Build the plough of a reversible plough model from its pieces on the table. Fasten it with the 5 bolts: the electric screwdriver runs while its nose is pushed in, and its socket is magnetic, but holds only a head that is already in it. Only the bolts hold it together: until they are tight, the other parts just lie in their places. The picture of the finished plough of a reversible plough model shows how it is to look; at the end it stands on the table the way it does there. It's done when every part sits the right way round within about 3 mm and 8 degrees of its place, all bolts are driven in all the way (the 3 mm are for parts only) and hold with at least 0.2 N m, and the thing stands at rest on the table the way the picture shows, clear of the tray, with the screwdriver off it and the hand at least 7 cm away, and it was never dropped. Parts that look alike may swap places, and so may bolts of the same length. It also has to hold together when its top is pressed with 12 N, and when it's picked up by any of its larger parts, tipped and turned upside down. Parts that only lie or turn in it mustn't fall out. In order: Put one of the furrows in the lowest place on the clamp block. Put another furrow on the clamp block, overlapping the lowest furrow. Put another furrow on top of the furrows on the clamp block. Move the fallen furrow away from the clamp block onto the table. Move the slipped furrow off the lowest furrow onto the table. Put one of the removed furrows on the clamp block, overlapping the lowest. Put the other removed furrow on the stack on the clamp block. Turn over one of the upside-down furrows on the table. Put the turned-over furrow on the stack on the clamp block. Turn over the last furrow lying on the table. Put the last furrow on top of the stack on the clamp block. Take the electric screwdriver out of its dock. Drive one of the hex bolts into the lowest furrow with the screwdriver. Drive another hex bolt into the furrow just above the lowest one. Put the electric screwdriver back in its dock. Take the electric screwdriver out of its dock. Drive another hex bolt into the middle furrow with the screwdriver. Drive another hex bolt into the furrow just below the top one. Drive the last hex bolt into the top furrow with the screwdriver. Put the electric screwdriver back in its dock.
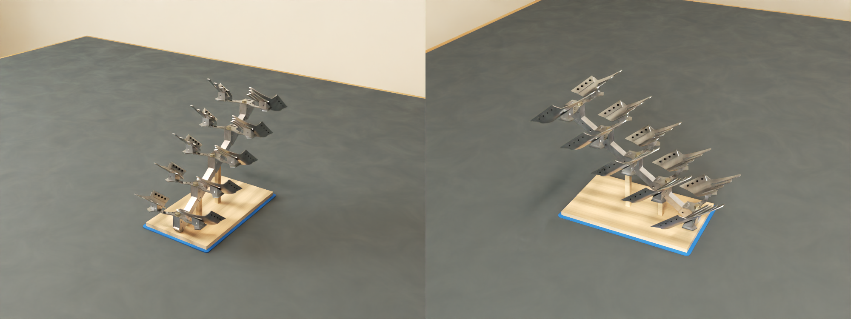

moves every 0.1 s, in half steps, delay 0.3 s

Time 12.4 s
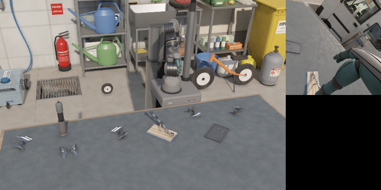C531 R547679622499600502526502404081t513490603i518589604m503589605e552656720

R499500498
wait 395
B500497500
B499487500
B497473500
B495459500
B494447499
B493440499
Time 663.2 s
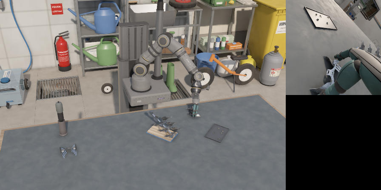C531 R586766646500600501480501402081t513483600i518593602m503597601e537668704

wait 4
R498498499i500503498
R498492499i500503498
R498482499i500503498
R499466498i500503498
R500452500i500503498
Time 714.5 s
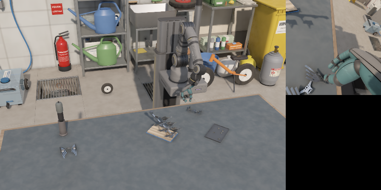C531 R575754659523593472412533533017t513525605i518554605m503554605e574658729

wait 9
R498500501
R499500502
R497500503
hold
hold
hold
R500500500
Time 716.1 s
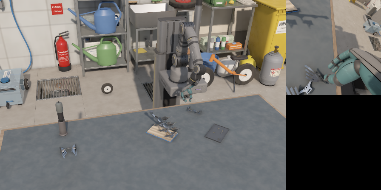C531 R575754659523593471412533533017t513525605i518554605m503554605e574658729

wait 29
R500502500
R499508498
R503516497
R505528495
R509536493
R508542492
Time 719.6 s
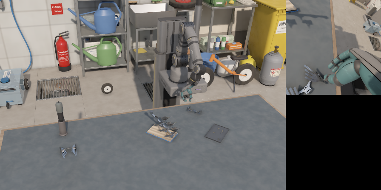C531 R575754660523593471412533533017t513525605i518554605m503554605e574658729

R508540492
R506536492
R506528492
R504522493
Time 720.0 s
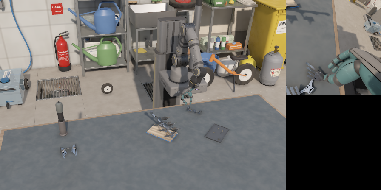C531 R576759659523593472411532533017t513525605i518554605m503554605e575659726

R505514495
hold
hold
hold
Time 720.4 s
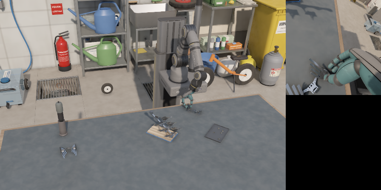C531 R577765657523593472411532533017t513525605i518554605m503554605e577661722

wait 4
Rt500507500i500494500m500495500
hold
Rt500507500i500494500m500494500
Rt500506500i500494500m500494500
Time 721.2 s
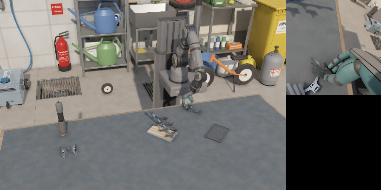C531 R577766657523593472411533533017t513525605i518554605m503554605e577661721

Rt500506500i500494500m500494500
Ri500494499m500494499
Rt500505498i499497499m500499499
Rt500510496i499496498m500499498
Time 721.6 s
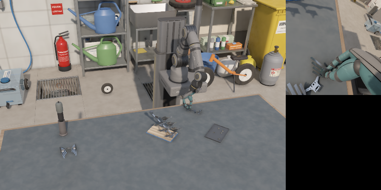C531 R577766657523593471411533533002t513533605i518547606m503547606e577661721

Rt501512495i499495497m500499498
Ri499493497m500496498
hold
hold
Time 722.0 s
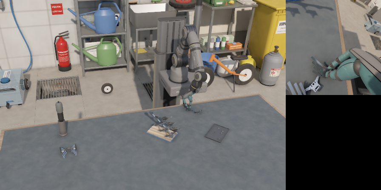C531 R577766657523593472411533533000t513534605i518545606m503546605e577661721

hold
hold
hold
hold
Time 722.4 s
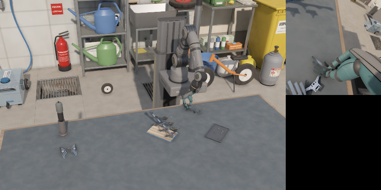C531 R577766657523593472411533533000t513534605i517545605m503545605e577661721

Rt500510497
hold
hold
hold
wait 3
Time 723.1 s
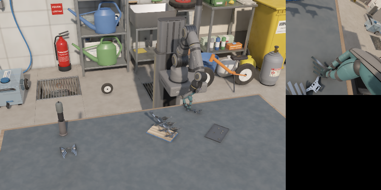C531 R577766657523593472411533533000t513534605i517545605m503545605e577661721

hold
Rt501511496
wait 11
Ri500493498
R498494499t500510496m501497499
R498488499
R498474499
R499460498m500496499
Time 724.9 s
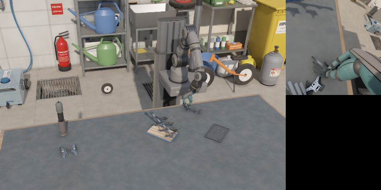C531 R577766657523593472411533533000t513535605i517545606m503545605e577661721

R499440498
R498424499
R494414493500494500500
R488412487498488501500
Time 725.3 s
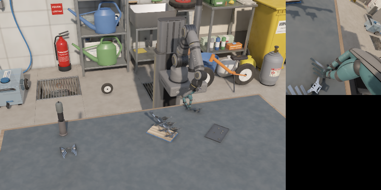C531 R577762657523593471411533533000t512534605i518544606m504546606e576660723

R481422476498478501500
R474436468498470499500t501511497i500494498
R466450460496462499500
R461460455496456499500
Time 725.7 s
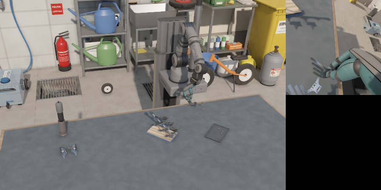C531 R577750656524593472411533531000t512534605i518544606m503545606e574658729

R458466452494452500500m500496498
R457468450493450498500
R461470449493450498500t501510496
R462470446493452498500
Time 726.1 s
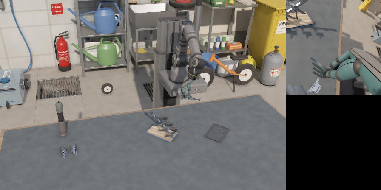C531 R572741651530592475407533514000t513535605i519544606m503545606e572657732

R462470446494452500500
R460470445494450500500
R458470447494450500500
R458470447493450498500
